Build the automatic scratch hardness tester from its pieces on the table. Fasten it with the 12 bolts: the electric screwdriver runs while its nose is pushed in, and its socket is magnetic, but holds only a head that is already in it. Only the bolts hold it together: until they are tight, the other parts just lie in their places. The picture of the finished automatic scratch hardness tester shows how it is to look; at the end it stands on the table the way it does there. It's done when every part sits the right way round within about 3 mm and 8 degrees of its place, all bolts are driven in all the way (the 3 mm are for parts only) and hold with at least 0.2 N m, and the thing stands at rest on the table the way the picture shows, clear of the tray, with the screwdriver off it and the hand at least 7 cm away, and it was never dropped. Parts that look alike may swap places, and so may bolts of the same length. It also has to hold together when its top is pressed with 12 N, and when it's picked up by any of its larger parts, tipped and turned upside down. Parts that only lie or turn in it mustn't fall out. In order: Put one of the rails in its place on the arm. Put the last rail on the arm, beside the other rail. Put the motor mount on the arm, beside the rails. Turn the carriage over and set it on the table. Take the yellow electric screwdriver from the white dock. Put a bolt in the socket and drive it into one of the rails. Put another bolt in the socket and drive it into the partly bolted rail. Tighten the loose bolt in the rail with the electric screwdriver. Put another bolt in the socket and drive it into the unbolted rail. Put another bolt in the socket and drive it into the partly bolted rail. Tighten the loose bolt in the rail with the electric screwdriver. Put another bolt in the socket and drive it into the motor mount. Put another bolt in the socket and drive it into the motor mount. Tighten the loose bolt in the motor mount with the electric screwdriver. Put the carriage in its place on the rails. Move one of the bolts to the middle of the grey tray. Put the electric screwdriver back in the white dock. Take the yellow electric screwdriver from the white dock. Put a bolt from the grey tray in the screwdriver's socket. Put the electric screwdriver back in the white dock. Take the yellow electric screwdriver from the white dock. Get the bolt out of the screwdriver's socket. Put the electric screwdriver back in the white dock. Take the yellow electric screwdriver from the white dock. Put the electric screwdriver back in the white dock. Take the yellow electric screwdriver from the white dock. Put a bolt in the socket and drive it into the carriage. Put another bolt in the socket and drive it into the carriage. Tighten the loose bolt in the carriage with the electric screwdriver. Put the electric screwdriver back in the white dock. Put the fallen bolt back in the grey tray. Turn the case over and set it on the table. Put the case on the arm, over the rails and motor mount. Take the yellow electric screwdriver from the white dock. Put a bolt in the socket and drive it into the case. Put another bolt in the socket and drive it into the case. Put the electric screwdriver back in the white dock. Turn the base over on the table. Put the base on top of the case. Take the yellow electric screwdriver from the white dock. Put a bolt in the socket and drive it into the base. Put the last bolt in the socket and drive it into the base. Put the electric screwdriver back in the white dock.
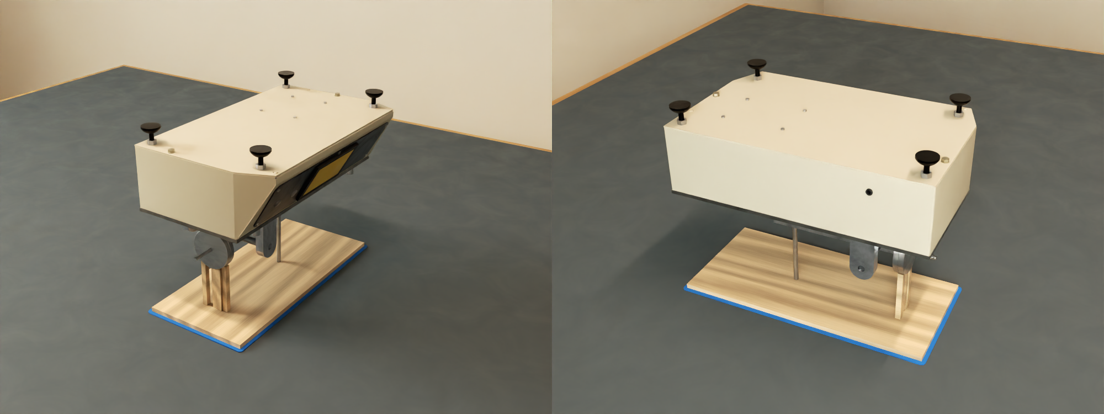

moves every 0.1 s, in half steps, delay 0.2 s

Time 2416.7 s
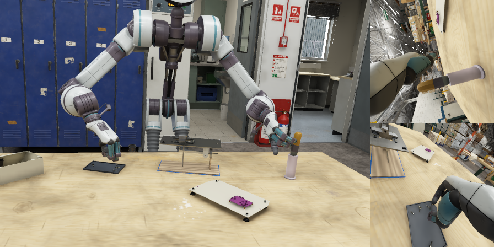C514 R429616565510599508567500426000t524546633i527571635m509555593e355568679 L616588574583536457543508590000t583383598i533400629m507395638e613575730

hold
hold
hold
hold
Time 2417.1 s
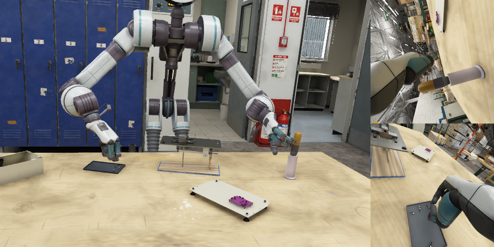C514 R429616565510599508567500426000t524546633i527571635m509555593e355568679 L616588574583535457543507590000t583383598i533400629m507395638e612575730

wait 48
L506500499
L515502499
L527504497
L535508499
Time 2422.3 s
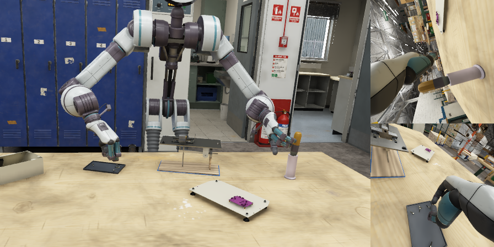C514 R429616565510599508567500426000t524546633i527571635m509555593e355568679 L617588574583535457543507590000t583383598i533400629m507395638e612575730

L541508498
L543510498
L537506499
L528504501
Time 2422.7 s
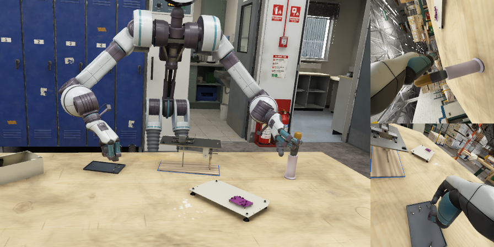C514 R429616565510599508567500426000t524546633i527571635m509555593e355568679 L624590574583535457543507590000t583383598i533400629m507395638e615573731

L520500502
L516498501
L512500500
L508502500
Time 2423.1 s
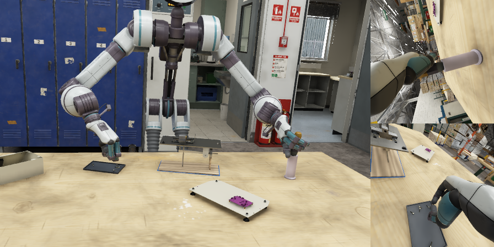C514 R429616565510599508567500426000t524546633i527571635m509555593e355568679 L630590574583535457543507590000t583383598i533400629m507395638e617572732

Lt499499500
hold
Lt500500501i500506498m500507497
Li499516492m500518491
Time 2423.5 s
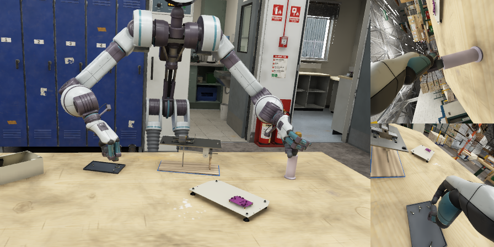C514 R429616565510599508567500426000t524546633i527571635m509555593e355568679 L632590574583535457543507590000t583382598i533400629m507395638e617571733

Li499516491m500517491
Li500514490m500516489
Li500512489m500514488
Li500511489m500512487
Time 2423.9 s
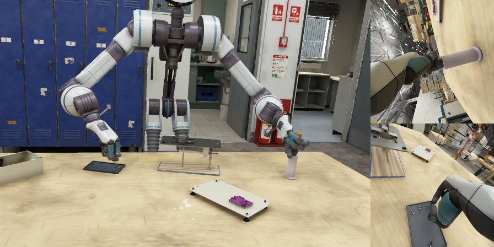C514 R429616565510599508567500426000t524546633i527571635m509555593e355568679 L632591574583535457543507590000t584382598i532413623m507410630e617571733

Li500500501m500511487
Lm500508486
Lm500509486
Li500498501m500509486
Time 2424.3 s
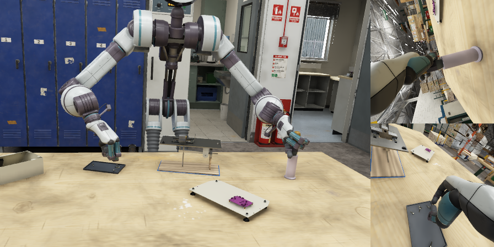C514 R429616565510599508567500426000t524546633i527571635m509555593e355568679 L632591574583535457543507590000t584382598i532425613m507425615e617571732

Lm500509485
Li500502498m500500499
Li500503497m500500499
Li500504496m500500498
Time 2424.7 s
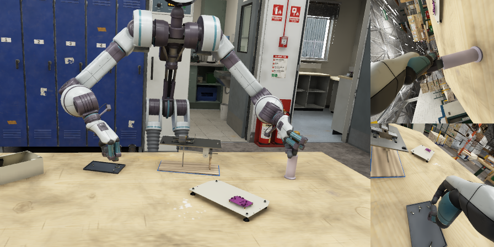C514 R429616565510599508567500426000t524546633i527571635m509555593e355568679 L632591574583535457543507590000t584382598i532420617m507437597e617571732

Li500504496m500501497
Li500504495m500501497
Li500504495m500500497
Lm500501496
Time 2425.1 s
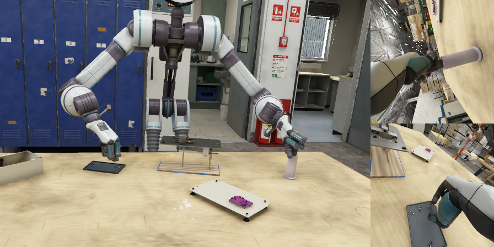C514 R429616565510599508567500426000t524546633i527571635m509555593e355568679 L632591574583535457543507590000t584382598i532424613m507437596e617571733

L500500498502502502500i500503497m500501496
L501500496i500503497m500501496
L503500496502500502500i500503497m500501496
L503502496i500503497
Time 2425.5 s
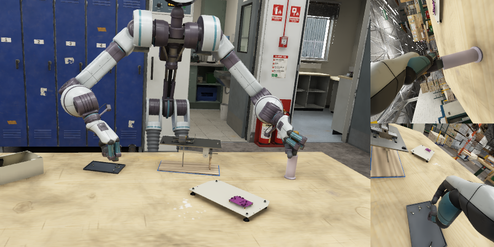C514 R429616565510599508567500426000t524546633i527571635m509555593e355568679 L632591574583536457543507590000t584382598i532428610m507439594e617571732

L501502494502500502500i500503497m500501496
L501502494i499503496
L503502493502500502500m500500496
L503502493504500503500i500502496m500500496
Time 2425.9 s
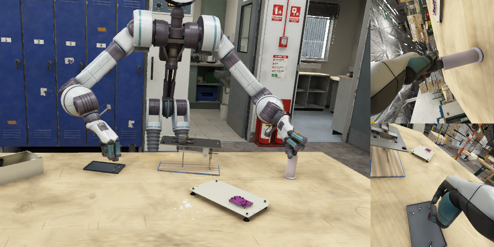C514 R429616565510599508567500426000t524546633i527571635m509555593e355568679 L632591573583537457543507590000t584382598i533430609m507441591e618570731

L503502493i501502496m500500496
L503504493i500502496m500500496
L503504493500498500500i500502496m500500496
L503504493500498500500i500502496m500500496
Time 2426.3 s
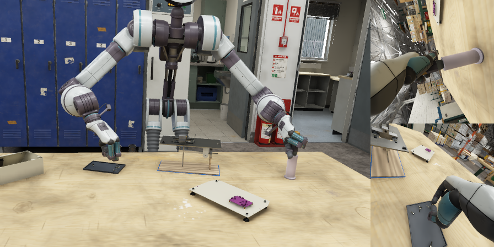C514 R429616565510599508567500426000t524546633i527571635m509555593e355568679 L632591572582539458544506590000t584382598i532433607m507442590e619569730

L503504493500498500500i500502496m500500496
Li500502496m500500496
Li500502496m500500496
L505502497i500502496m500500496
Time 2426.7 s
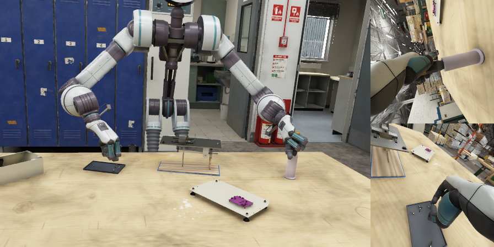C514 R429616565510599508567500426000t524546633i527571635m509555593e355568679 L632592571581540458544506590000t584382598i532435606m507444588e619569729

Li500502496m500500496
Li500502496m500500496
Li500502496m500500496
Li500502496m500500496
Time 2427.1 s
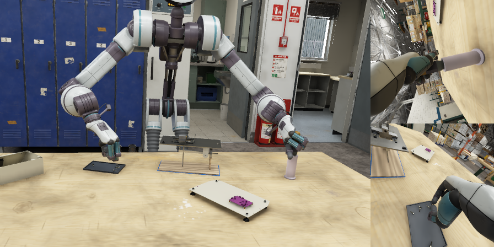C514 R429616565510599508567500426000t524546633i527571635m509555593e355568679 L632592571581540458543506590000t584382598i532438605m507446586e619569729

Li500502496m500499496
Li500502496m500499496
Li500502495m500499496
Lm500499496
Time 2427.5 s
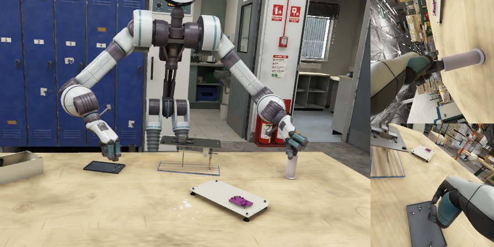C514 R429616565510599508567500426000t524546633i527571635m509555593e355568679 L632592571581540458543506590000t584382598i531440603m507448584e619569728

Lm500499496
Li500502495m500499496
Lm500499496
L502498498m500499495
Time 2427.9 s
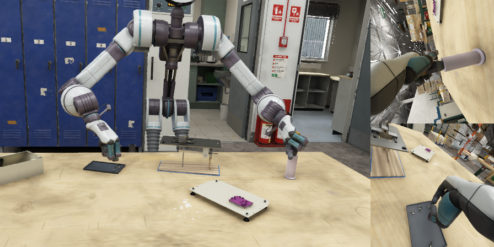C514 R429616565510599508567500426000t524546633i527571635m509555593e355568679 L632592571582540458543506590000t584382598i531442602m507449583e618569728

L502492498
L504480501i500501495
L504464503i500501495m500499495
L502448502e525470495
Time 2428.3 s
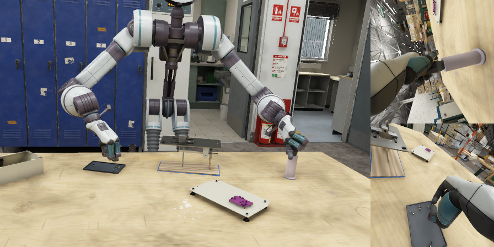C514 R429616565510599508567500426000t524546633i527571635m509555593e355568679 L632591570582540459543506590000t584382598i531443602m507450581e618569728

L498432500i500501495
L498420498m500499495
L498418498i500501495
L498418498
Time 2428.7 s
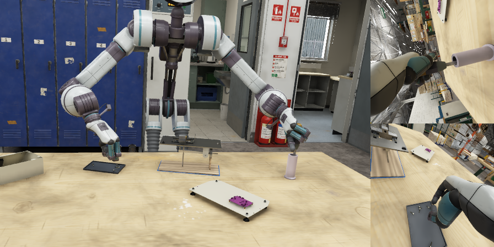C514 R429616565510599508567500426000t524546633i527571635m509555593e355567679 L633581571582539458543506590000t584382598i531444601m507450580e623564728

L498424500
L498438502i500501495
L500456502
L500476502
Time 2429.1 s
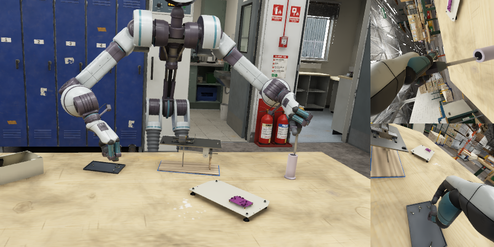C514 R429616565510599508567500426000t524546633i527571635m509555593e355568679 L632564570582539458543506590000t584382598i531445601m507451580e628558725

L500490500i501501495m500498495
hold
L500498500502500502500i500501494
Lm500498495
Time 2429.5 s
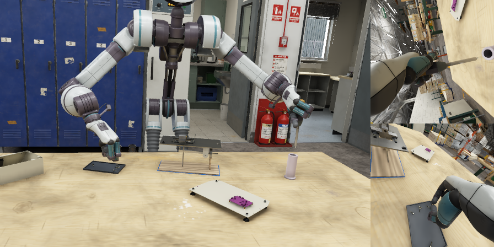C514 R429616565510599508567500426000t524546633i527571635m509555593e355568679 L632558571582539458543506590000t584382598i531445600m507451579e629555724

hold
Li500501494
Lm500498495
hold
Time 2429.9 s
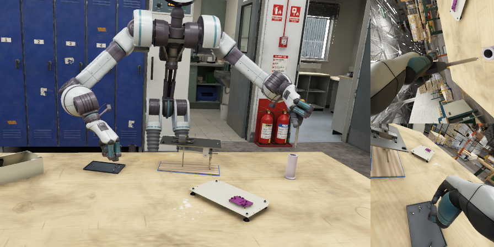C514 R429616565510599508567500426000t524546633i527571635m509555593e355568679 L632558571582540459543506590000t584382598i531446600m508452578e629555724

hold
hold
hold
hold
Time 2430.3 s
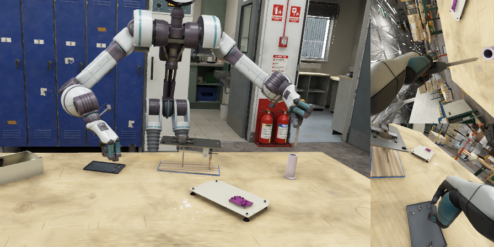C514 R429616565510599508567500426000t524546633i527571635m509555593e355568679 L632558571582540459543506590000t584382598i531447600m508452578e629555724

hold
hold
hold
hold
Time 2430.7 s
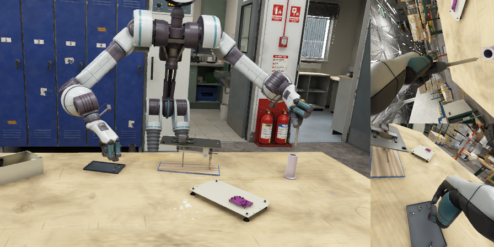C514 R429616565510599508567500426000t524546633i527571635m509555593e355568679 L632558571582540459543506590000t584382598i531447600m508452578e629555724

hold
hold
hold
hold
